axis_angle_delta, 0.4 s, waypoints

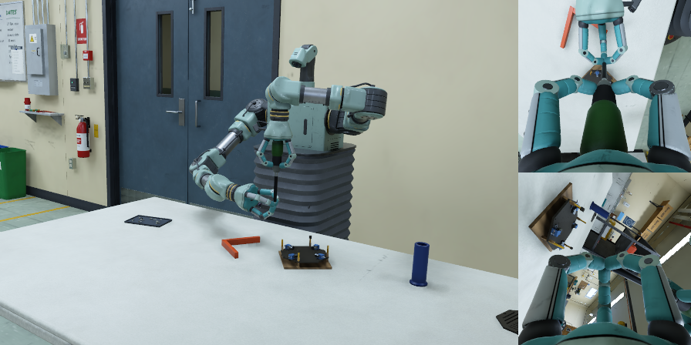R 502 183 140, -1 99 -10, 1 10 99, 0, tips 0 -7 133, 7 4 133, -7 3 133. L 501 182 266, 0 -2 -100, -90 -44 1, 24, tips 0 19 132, 17 -10 131, -17 -10 132. Base. Camera 1810 1041 538, -80 -57 -18, -58 81 3

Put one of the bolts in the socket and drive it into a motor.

right position: 0.0 0.0 -0.1; rotation: -0.20 -0.98 -0.10 0.4; gripper: 0.0; thumb: 0.0 0.4 -0.3; index: -0.6 -0.3 -0.4; middle: 0.6 -0.3 -0.4
left position: 0.0 -0.1 2.7; rotation: -0.08 0.55 -0.83 0.4; gripper: 0.9; thumb: 0.0 -1.5 -1.0; index: -2.2 1.3 -1.8; middle: 2.1 1.3 -1.7
base: 0.0 0.0 0.0
